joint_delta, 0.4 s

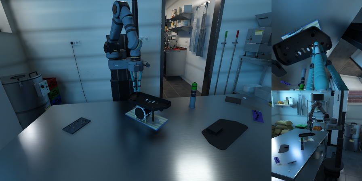R joints 15 -49 30 126 -8 28 55, 456 129 183, -1 -1 -100, -45 -89 1, 13. Torso joints 830. Base. Camera 1293 96 512, -93 3 -37, 5 100 -5

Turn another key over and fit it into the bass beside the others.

R461500568441513487453491 B500500500
